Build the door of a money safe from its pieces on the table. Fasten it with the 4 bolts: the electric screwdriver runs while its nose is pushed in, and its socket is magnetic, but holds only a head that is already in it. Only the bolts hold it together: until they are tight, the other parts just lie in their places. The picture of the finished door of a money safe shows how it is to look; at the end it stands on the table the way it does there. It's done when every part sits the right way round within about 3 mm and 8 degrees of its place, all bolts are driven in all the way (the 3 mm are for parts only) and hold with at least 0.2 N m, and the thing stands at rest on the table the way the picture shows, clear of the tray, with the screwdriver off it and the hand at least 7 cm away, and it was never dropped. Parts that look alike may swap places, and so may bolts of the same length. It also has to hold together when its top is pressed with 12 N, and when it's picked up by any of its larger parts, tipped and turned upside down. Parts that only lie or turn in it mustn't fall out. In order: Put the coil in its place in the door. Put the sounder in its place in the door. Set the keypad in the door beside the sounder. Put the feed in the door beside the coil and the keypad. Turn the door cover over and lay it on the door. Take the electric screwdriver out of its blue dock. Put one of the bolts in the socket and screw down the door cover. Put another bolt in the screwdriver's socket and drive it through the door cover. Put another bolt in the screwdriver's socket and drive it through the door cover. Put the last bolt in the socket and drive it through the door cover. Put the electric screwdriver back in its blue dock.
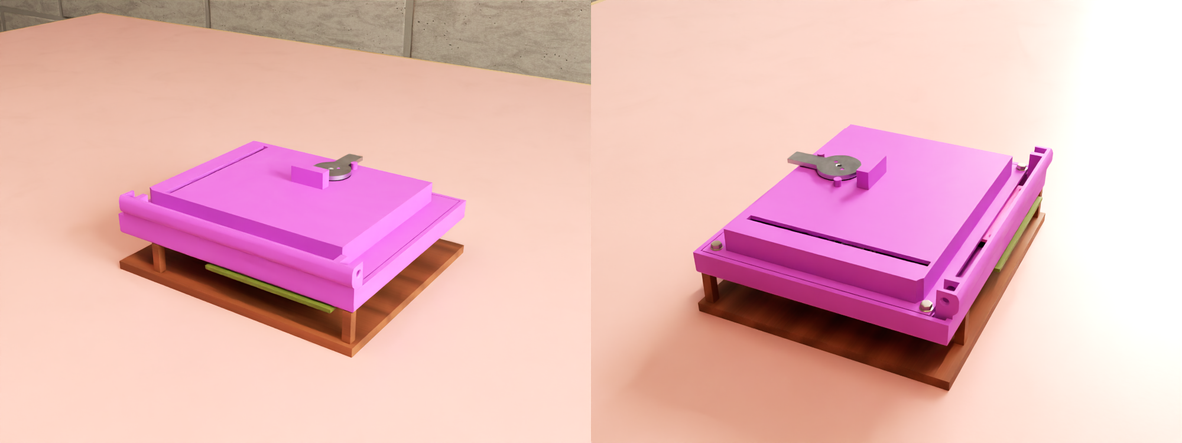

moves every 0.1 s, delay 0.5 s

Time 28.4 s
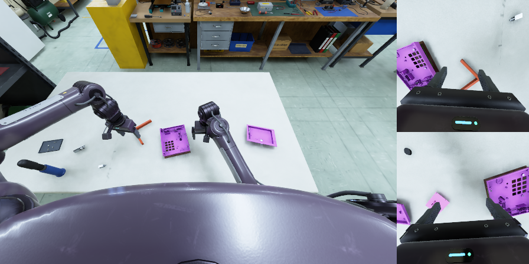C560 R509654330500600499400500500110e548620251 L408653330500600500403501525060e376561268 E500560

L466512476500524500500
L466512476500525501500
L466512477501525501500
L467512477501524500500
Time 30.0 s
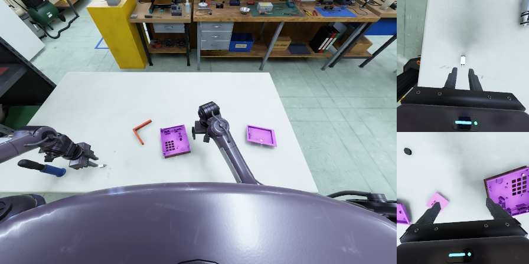C559 R509654330500600499400500500110e548620251 L365670302500600500474500597026e369552245 E500560

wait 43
L500501499
L499504499
L497509498501499500500
L496515497
L496518497500499500500
L498518498
L500516500
L500514499
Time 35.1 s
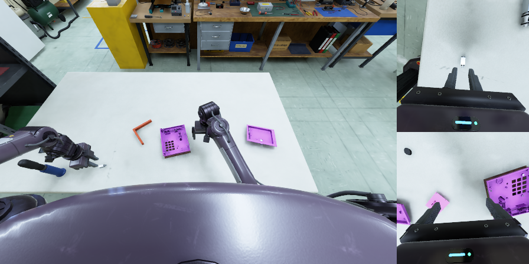C559 R509654330500600499400500500110e548620251 L364671302500600500474500597026e369553245 E500560

L501511499
L501507498
L500503499
L500501499
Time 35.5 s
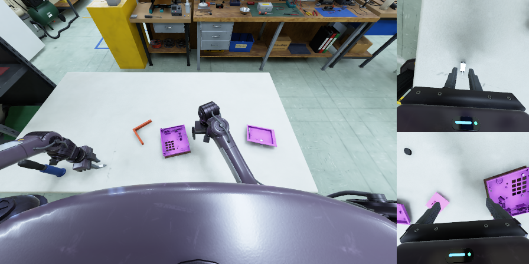C560 R509654330500600499400500500110e549620251 L363680301500600500473500596026e370557249 E500560

hold
hold
L501498499500500500474
hold
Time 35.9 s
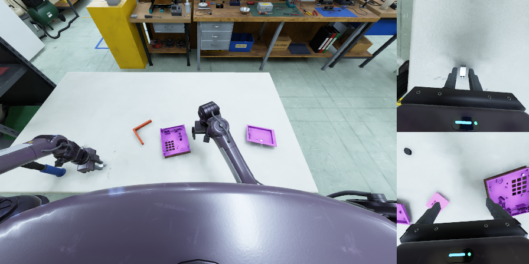C560 R509654330500600499400500500110e548620251 L363684301500600500473500596026e370559250 E500560

hold
hold
hold
hold
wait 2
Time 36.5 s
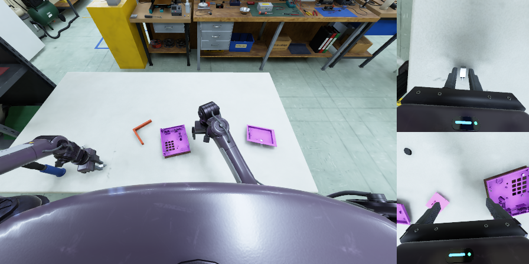C560 R509655330500600499400500500110e548620251 L363684301500600500473500596026e370560251 E500560

hold
hold
hold
hold
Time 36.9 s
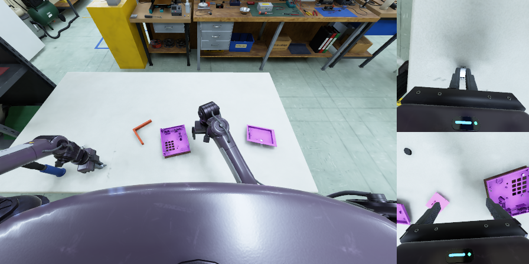C560 R509654330500600499400500500110e548620251 L363684301500600500473500596012e370560251 E500560

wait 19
L501499499500500500514
hold
hold
hold
hold
hold
hold
hold
hold
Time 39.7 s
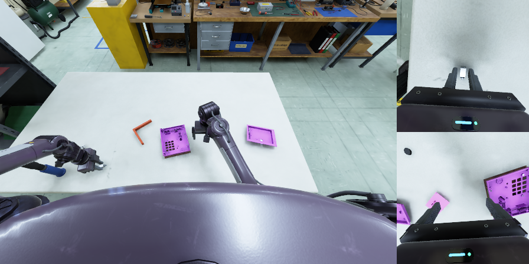C560 R509654330500600499400500500110e548620251 L363684301500600500473500596026e370560251 E500560

hold
L501498499
L501497499
L501494499
L501489499
L501486499501498500529
L501484500501495500500
L501484500502489501500
L502487501505480501500
L501491501507471500500
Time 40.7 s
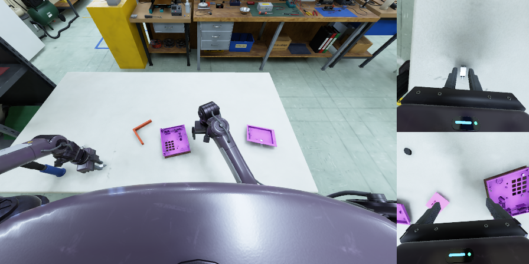C560 R509655330500600499400500500110e548620251 L363682301500600500473500596026e370558249 E500560

L501495500509463499500
L502496501510460498500
L502496501510461497500
L502496501510461496500
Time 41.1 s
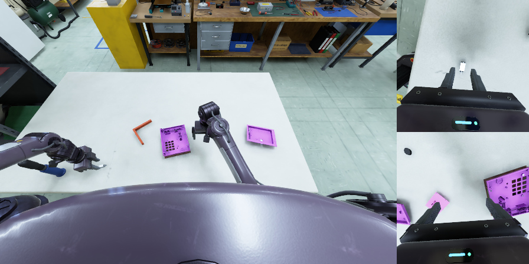C560 R509655330500600499400500500110e548620251 L363676302499600504456496590051e369554245 E500560

L502497501511460494500
L502497501511461493500
L502497500510464493500
L502497501509471493500
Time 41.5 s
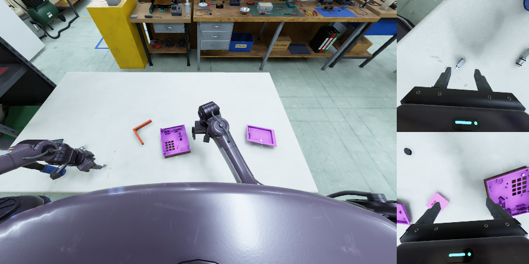C559 R509654330500600499400500500110e548620251 L363674303496598517414488550055e368549240 E500560

L501498500507480495500
L500498500504489497500
hold
hold
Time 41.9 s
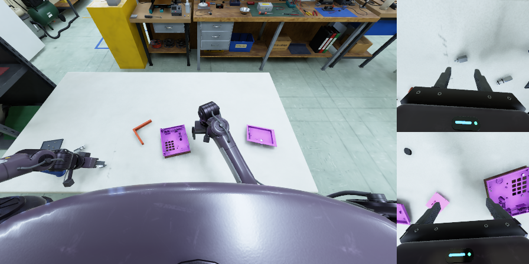C559 R509655331500600499400500500110e548620252 L363673304492596528400494492055e368546238 E500560

hold
hold
hold
hold
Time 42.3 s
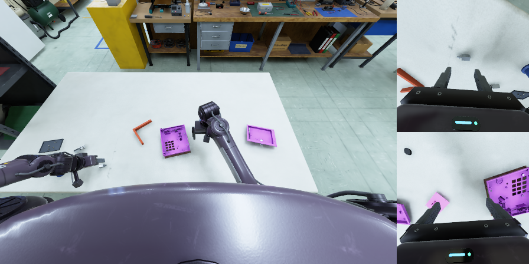C559 R509655331500600499400500500110e548620252 L363673304491594533404500472055e368546237 E500560

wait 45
L502501498
L502505496
L502510494
L502514493500499501500
L502517494
L502518497
L501515498
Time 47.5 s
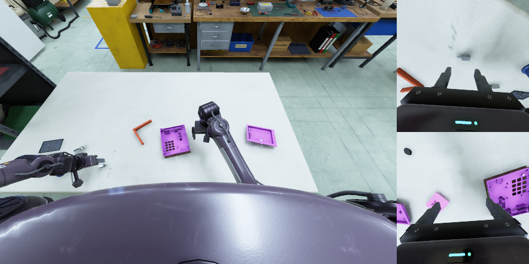C559 R509655331500600499400500500110e548620252 L364674304491594533404500473055e368546237 E500560

L501511498
L501507499
L501504499
L502502499
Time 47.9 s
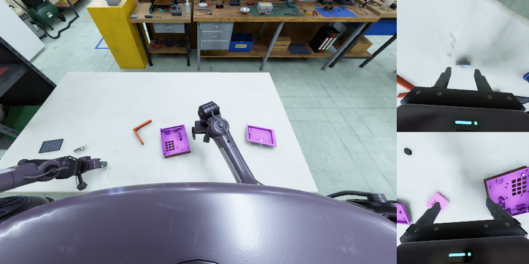C559 R509654331500600499400500500110e548620252 L364681302490594532404499472055e368551240 E500560

hold
L501500499500500500495
hold
hold
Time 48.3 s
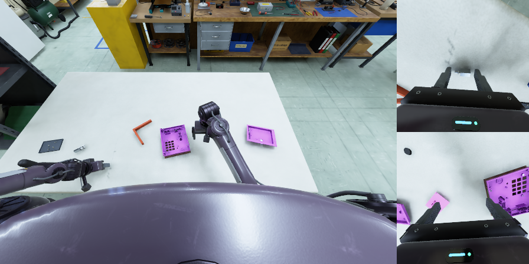C559 R509654331500600499400500500110e548620251 L364686301490594533404499472055e369554242 E500560

hold
hold
L499500499500500500495
hold
L500500499500500501495
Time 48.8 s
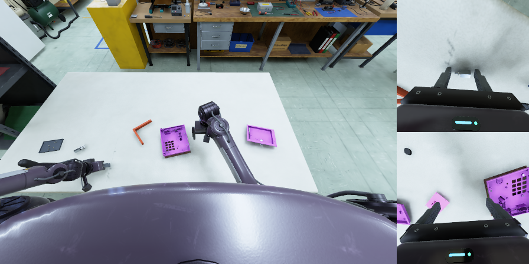C559 R509655331500600499400500500110e548620252 L364686301490594533404500472055e368554242 E500560

hold
L500500499500500500495
hold
hold
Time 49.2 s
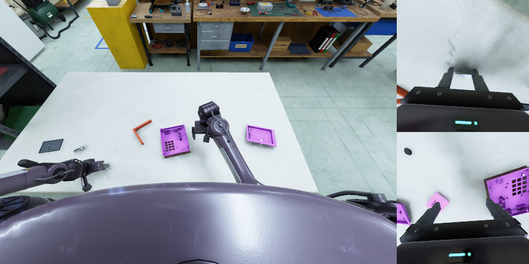C559 R509655331500600499400500500110e548620252 L364686301491594533404500472044e368554242 E500560

hold
L500500499500500500495
hold
hold
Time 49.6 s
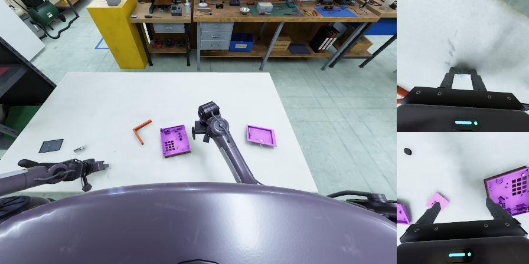C559 R509655331500600499400500500110e548620252 L364686301491594533404500472038e368554242 E500560

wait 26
L500499499
L500497499
L500494499500500501500
L501488500500501502500
L501484500500504503500
L501485500500509507500
L501489500499516512500
L500493500498523518500
L500496500497528522500
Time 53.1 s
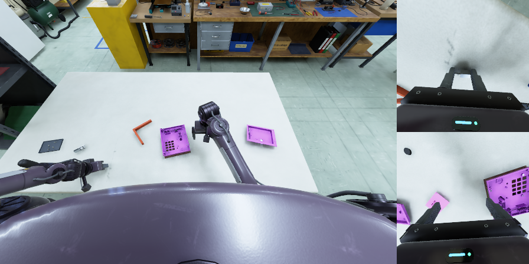C559 R509654331500600499400500500110e549620251 L364684301490594533404499472038e368552241 E500560

L500498500495530524500
L500498500494530525500
L500498500492530526500
L501499500490530527500
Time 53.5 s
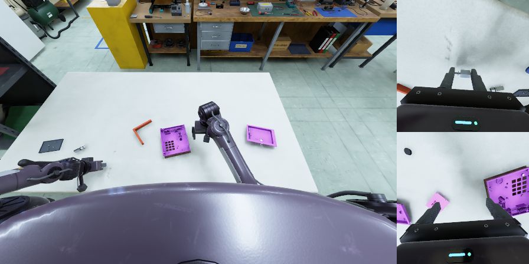C559 R509655331500600499400500500110e548620252 L364679302483592534402485491038e368549239 E500560

L501499499489529527500
L501498500488527526500
L501498500486525527500
L501498500485524527500
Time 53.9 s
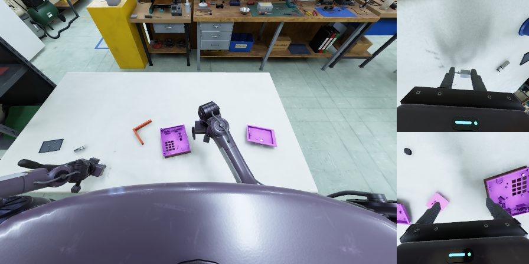C559 R509655331500600499400500500110e548620252 L364678302466586539419453536038e368552240 E500560

L500497500483525528500
L500497499481524529500
L500497499480522528500e506519515
L501498500480520527500
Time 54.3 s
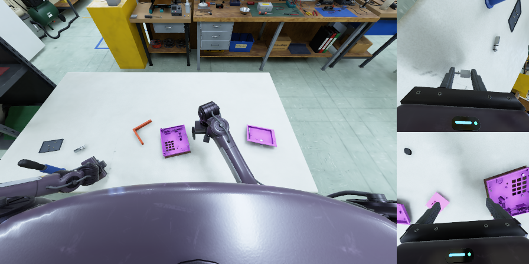C559 R509654331500600499400500500110e548620252 L364678302453578542459439568038e369556242 E500560

L501499501481517525500
L501502499483513521500
L501505499488509514500
L501508499494505508500
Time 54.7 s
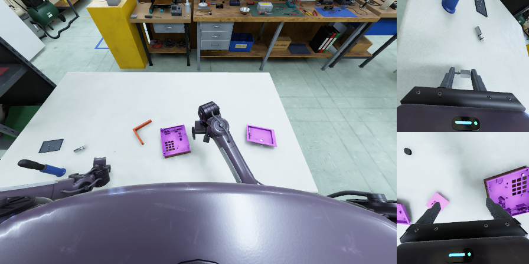C559 R509654331500600499400500500110e548620252 L364678302436564543518458589038e371565247 E500560

L501509499497502504500
L501509499
L501506498
L502503499
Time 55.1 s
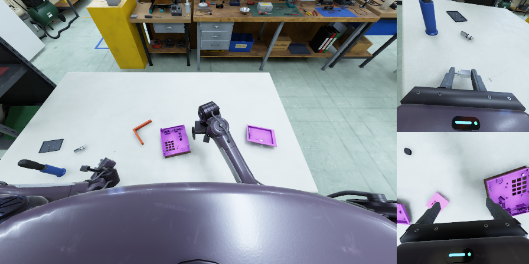C560 R509655330500600499400500500110e548620251 L363679302427552544548494588038e374572254 E500560

hold
hold
hold
hold
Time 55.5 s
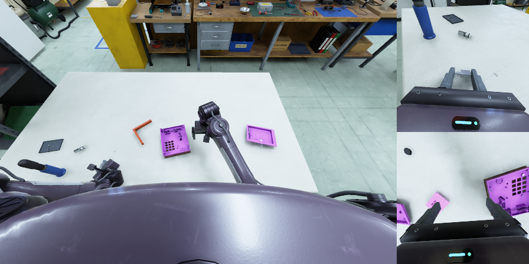C559 R509655330500600499400500500110e548620251 L363683302425550544550500586038e376576256 E500560

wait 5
L501500499
hold
L501501499
hold
L501501499
L501501499
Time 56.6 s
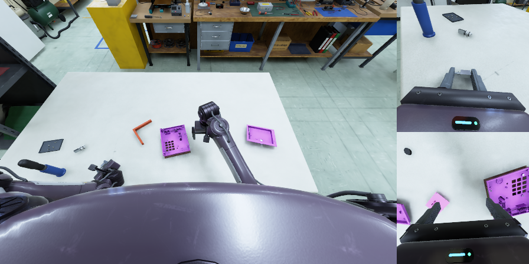C559 R509655330500600499400500500110e548620251 L363684302425550544550500586038e376576256 E500560

L501499499
hold
hold
hold
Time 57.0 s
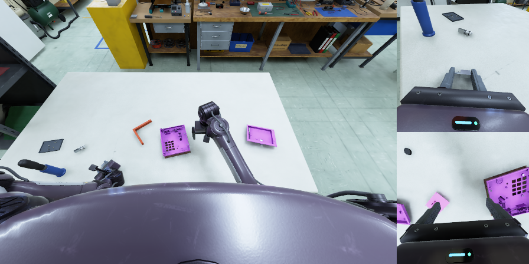C559 R509655330500600499400500500110e548620251 L363684302425550544550500586038e377577256 E500560

hold
hold
hold
hold
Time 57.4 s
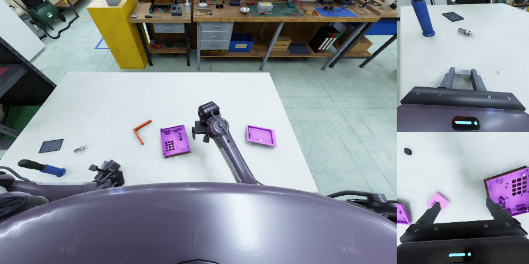C559 R509655331500600499400500500110e548620252 L363685302425550544550500586038e377577256 E500560

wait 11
L501499499500500500517
hold
hold
hold
hold
hold
hold
hold
hold
hold
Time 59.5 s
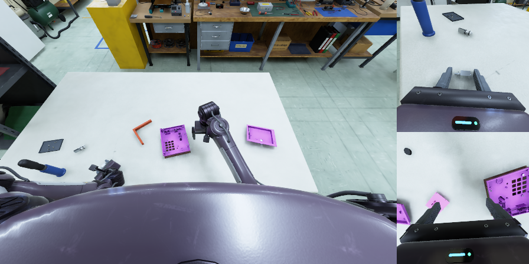C559 R509655330500600499400500500110e548620251 L363685302425550544550500586055e377577256 E500560

L501498499
L501497499
L501495499
L500491499
L500486499500500500495
L501481499499501500500
L500479499496503500500
L500481499490506499500
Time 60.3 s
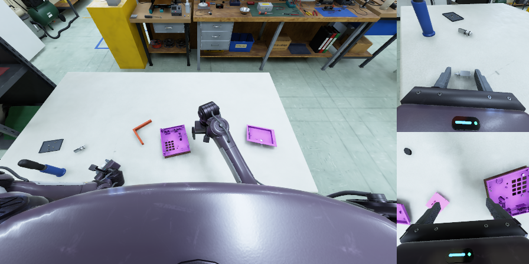C559 R509655330500600499400500500110e548620251 L363684302425550544550500586055e377576256 E500560

L501486500483510497495
L501492500476515496500
L501497499473519495495
L500499498473521493500
